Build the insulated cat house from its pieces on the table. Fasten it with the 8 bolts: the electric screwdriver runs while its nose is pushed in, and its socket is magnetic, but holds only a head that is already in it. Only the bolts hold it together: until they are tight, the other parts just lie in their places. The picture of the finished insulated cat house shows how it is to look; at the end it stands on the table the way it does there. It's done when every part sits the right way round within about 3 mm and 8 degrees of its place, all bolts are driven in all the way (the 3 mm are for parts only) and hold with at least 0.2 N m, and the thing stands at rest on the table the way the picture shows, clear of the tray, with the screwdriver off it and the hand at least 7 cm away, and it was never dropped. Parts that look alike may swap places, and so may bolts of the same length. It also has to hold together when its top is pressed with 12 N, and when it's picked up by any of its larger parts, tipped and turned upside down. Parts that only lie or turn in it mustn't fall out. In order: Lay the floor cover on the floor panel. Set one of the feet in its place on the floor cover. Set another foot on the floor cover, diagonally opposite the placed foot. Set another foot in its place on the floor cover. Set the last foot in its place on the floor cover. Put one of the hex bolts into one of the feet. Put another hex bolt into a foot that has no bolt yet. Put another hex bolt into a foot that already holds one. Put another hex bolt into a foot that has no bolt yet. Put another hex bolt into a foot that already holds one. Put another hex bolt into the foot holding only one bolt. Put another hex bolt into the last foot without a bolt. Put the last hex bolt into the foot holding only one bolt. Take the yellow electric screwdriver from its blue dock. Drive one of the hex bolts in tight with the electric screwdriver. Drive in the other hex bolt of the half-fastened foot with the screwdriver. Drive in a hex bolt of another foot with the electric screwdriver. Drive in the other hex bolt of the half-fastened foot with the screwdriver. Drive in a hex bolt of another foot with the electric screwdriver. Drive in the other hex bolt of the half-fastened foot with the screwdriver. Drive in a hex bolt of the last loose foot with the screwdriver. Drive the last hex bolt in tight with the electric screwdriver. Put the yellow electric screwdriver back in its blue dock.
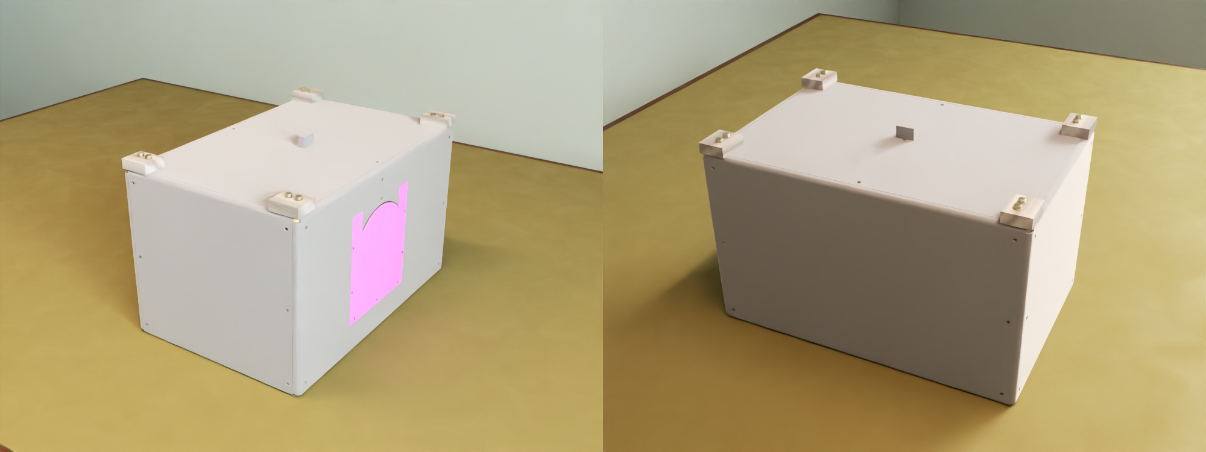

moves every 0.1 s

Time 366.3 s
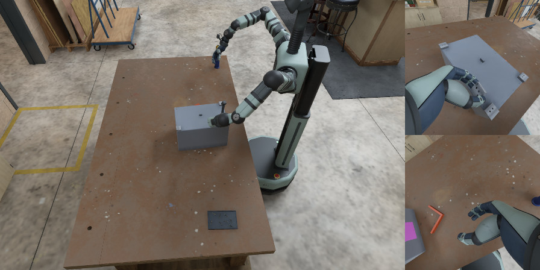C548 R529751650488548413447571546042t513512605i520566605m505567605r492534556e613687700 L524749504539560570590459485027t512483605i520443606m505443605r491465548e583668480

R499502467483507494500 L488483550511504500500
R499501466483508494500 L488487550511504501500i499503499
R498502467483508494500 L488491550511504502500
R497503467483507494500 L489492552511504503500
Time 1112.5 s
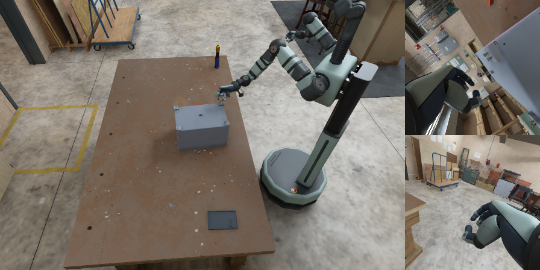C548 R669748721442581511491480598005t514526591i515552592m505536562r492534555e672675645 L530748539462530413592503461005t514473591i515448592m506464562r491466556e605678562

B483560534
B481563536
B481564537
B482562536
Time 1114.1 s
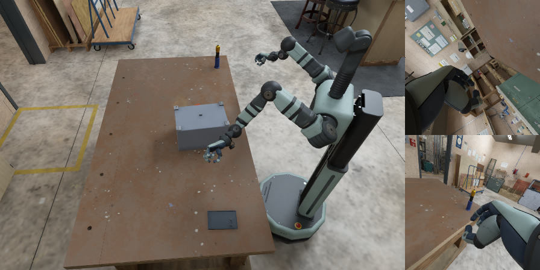C548 R595747634441581494463480591005t514526591i515552592m505536562r492534555e621675566 L514748420488530405599503489005t514473591i515448592m506464562r491466556e580678467

B498565537
B499567538
B498566538
B498563536
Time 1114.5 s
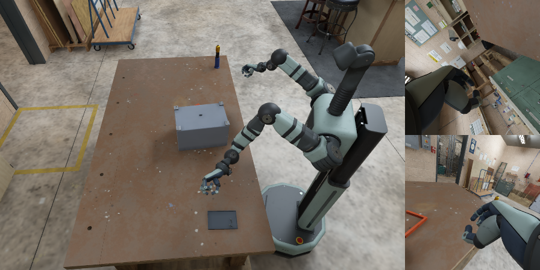C548 R572747603442581488455480587005t514526591i515552592m505536562r492534555e602675535 L512748383497530405600503498005t514473591i515448592m506464562r491466556e573678432

B498558534
B499551529
B500541523
B500529516
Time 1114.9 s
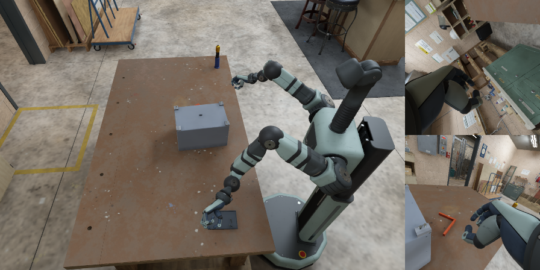C548 R552746568444581483446480582005t514526591i515552592m505536562r492534555e590675508 L514748342507530405600503508005t514473591i515448592m506464562r491466556e569677403

B500516510
R502502504
hold
hold
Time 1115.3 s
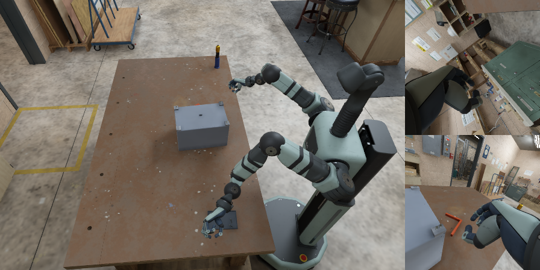C548 R549747563444581482445480581005t514526591i515552592m505536562r492534555e588675503 L514748337508530405599503510005t514473591i515448592m506464562r491466556e569677398

hold
hold
hold
hold
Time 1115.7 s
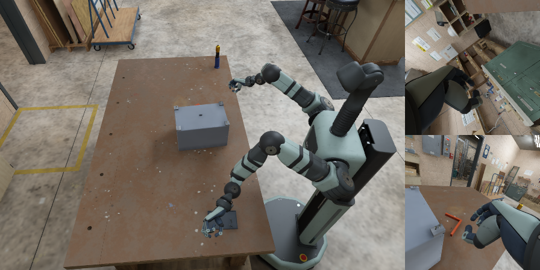C548 R548747563444581482445480581005t514526591i515552592m505536562r492534555e588675503 L514748337509530405599503510005t514473591i515448592m506464562r491466556e569678398

hold
hold
hold
hold
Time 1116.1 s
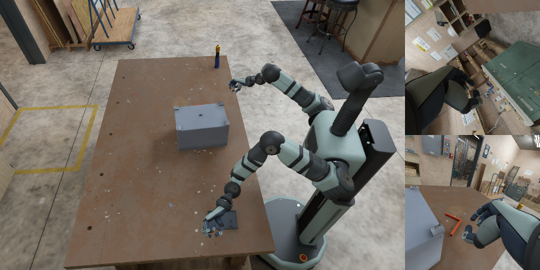C548 R549747563444581482445480581005t514526591i515552592m505536562r492534555e588675503 L514748337509530405599503510005t514473591i515448592m506464562r491466556e569678398

hold
hold
L501499499501502500500
L500497499501504499500
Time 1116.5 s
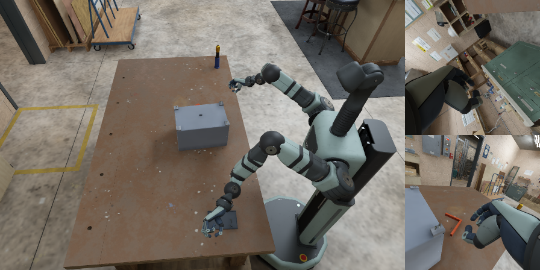C548 R549747563444581482445480581005t514526591i515552592m505536562r492534555e588675503 L514748337508530405600503509005t514473591i515448592m506464562r491466556e569677397

L498496499502508498500
L497496499502511497500t500498500i500502500
L494497499503515496500
L492499499504517495500
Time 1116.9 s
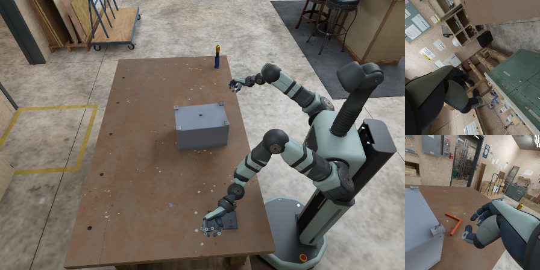C548 R549747563444581482445480581005t514526591i515552592m505536562r492534555e588675503 L512746337495533406600498494003t514472591i515449592m506464562r491466556e571672395

L492501499504518495500
L492503500504518494500
L492504500503518493500
L492504501503518493500
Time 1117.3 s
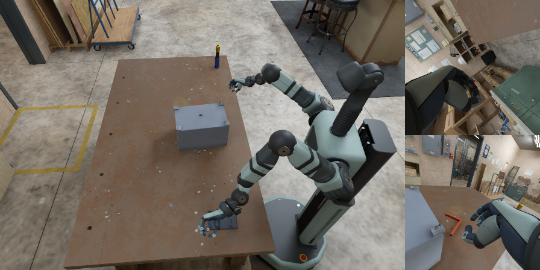C548 R549747563444581482445480581005t514526591i515552592m505536562r492534555e588675503 L507748338474539412594491468002t514471591i515450592m506464562r491466556e574665386

L494505501503518493500
L495506502504518493500
L496507503503518493500
L496506504503518492500
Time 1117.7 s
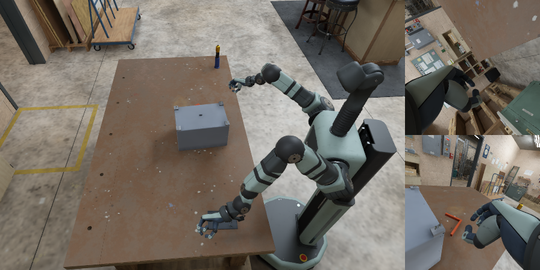C548 R549747563444581482445480581005t514526591i515552592m505536562r492534555e588675503 L504751339457546422582483445002t514471591i515450592m506464562r491466556e576660375

L497506504503518492500
L499506505503519492500
L500507505502518492500
L500507505502518491500
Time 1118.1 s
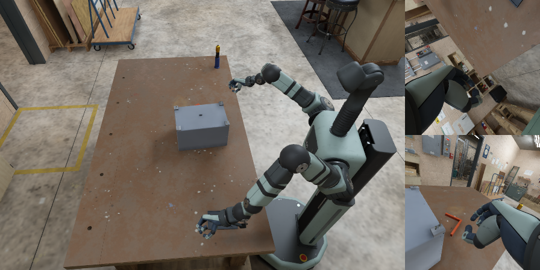C548 R549747563444581482445480581005t514526591i515552592m505536562r492534555e588675503 L503754342445554437563477426002t514471591i515450592m506464562r491466556e577659365

L501506506501518491500
L502506507501518491500
L503506507501517491500
L504506507501517490500
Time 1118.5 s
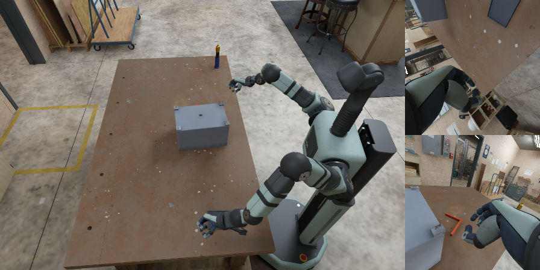C548 R549747563444581482445480581005t514526591i515552592m505536562r492534555e588675503 L503757345439562451541472413002t514471591i515450592m506464562r491466556e577661359

L505506508501517490500
L506506509501517490500
L507506510500516491500
L507506510500516491500
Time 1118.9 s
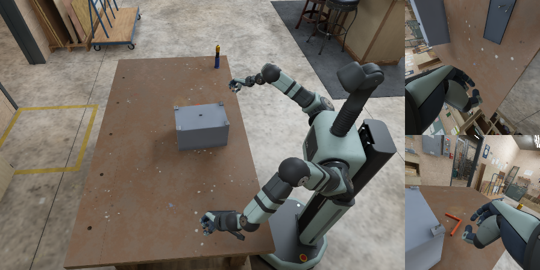C548 R549747563444581482445480581005t514526591i515552592m505536562r492534555e588675503 L505760349438572468511468406002t514471591i515450592m506464562r491466556e575664357

L508507510500516490500
L510508509500517489500
L511507510499517490500
L512508512499516490500
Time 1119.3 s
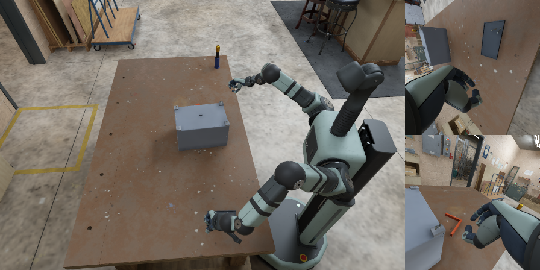C548 R548747563444581482445480581005t514526591i515552592m505536562r492534555e588675503 L509764354443581482484468407002t514471591i515450592m506464562r491466556e573667356

L513507514499516490500
L514507514499516489500
L515508514499517490500
L517509513499516490500
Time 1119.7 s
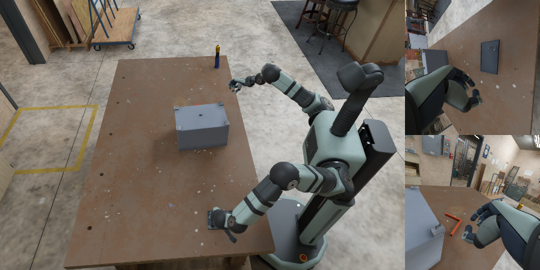C548 R549747563444581482445480581005t514526591i515552592m505536562r492534555e588675503 L514767360453588493458471414002t514471591i515450592m506464562r491466556e570671358

L517510513498516490500
L517511514498516489500
L518513516498516489500
L520513516498516490500
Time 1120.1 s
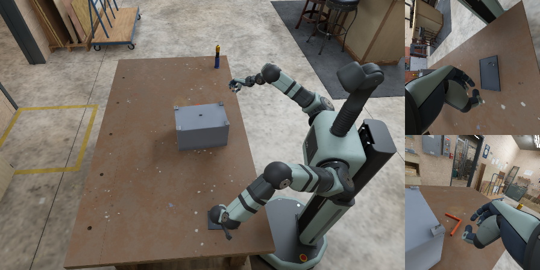C548 R549747563444581482445480581005t514526591i515552592m505536562r492534555e588675503 L522772366467594500435477427002t514471591i515450592m506464562r491466556e566676362

L521514516498516490500
L521516516498516490500
L521519516497516490500
L521522517497516490500
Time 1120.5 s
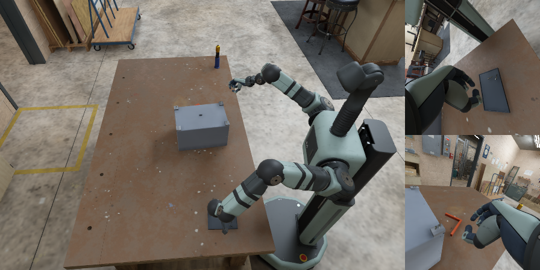C548 R549747563444581482445480581005t514526591i515552592m505536562r492534555e588675503 L530779373481598503417485446002t514471591i515450592m506464562r491466556e563682369

L520528518497516489500
L519532517497515490500
L516534514497513492500
L512533510498510494500
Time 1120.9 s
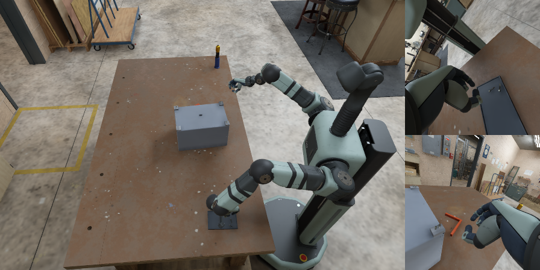C548 R548747563444581482445480581005t514526591i515552592m505536562r492534555e588675503 L538792380495600501406496465002t514471591i515450592m506464562r491466556e559694377

L508527505499507495500
L505518500499505497500
L502509498
hold
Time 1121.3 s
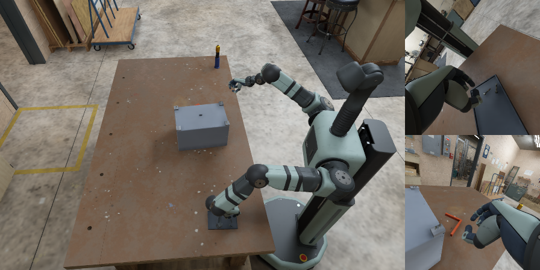C548 R548747563444581482445480581005t514526591i515552592m505536562r492534555e588675503 L540801381501600500404501473002t514471591i515450592m506464562r491466556e558703378

hold
hold
hold
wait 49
L502502500
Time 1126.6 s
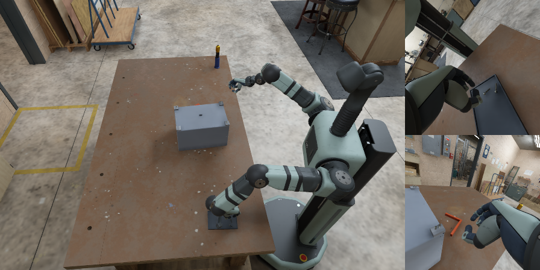C548 R549747563444581482445480581005t514526591i515552592m505536562r492534555e588675503 L540801381500600500404500473002t514471591i515450592m506464562r491466556e558703378

L502505500
L501510501
L501514501
L502516500
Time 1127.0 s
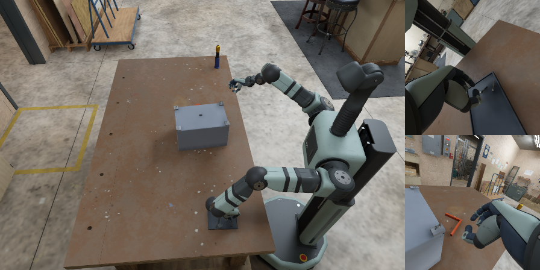C548 R549747563444581482445480581005t514526591i515552592m505536562r492534555e588675503 L540806382501600500404500473002t514471591i515450592m506464562r491466556e557706378

L503515499
L503512499
L502507499
L501503500
